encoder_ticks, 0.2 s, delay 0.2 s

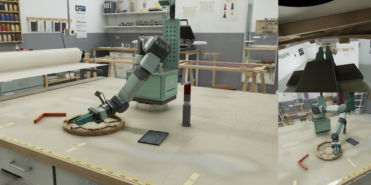R joints -42 85 -35 107 -136 54 32, 584 -51 63, 89 -39 -24, 40 91 0, 11. Camera 1460 827 465, -83 -52 -22, -53 85 0
1574,3013,1647,3263,505,2657,2414,11

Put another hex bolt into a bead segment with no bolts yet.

1452,2888,1676,3257,871,2458,2100,14
